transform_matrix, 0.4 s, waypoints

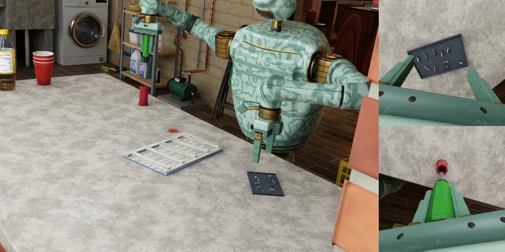R 291 -545 1014, 0 0 -100, 41 -91 0, 31. L 489 262 858, 1 0 -100, -97 -24 0, 98. Base. Camera 1642 1023 1415, -69 -64 -34, -70 70 9
right matrix: 0.912 0.409 -0.002 0.291 0.409 -0.912 -0.004 -0.545 -0.004 0.003 -1.000 1.014; gripper: 0.031
left matrix: 0.241 -0.971 0.006 0.489 -0.971 -0.241 -0.004 0.262 0.006 -0.004 -1.000 0.858; gripper: 0.098
base: 0.000 0.000 0.000

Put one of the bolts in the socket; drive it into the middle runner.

right matrix: 0.912 0.410 -0.003 0.291 0.410 -0.912 -0.003 -0.545 -0.004 0.002 -1.000 1.015; gripper: 0.021
left matrix: 0.247 -0.969 0.003 0.489 -0.969 -0.247 0.005 0.273 -0.004 -0.004 -1.000 0.859; gripper: 0.103
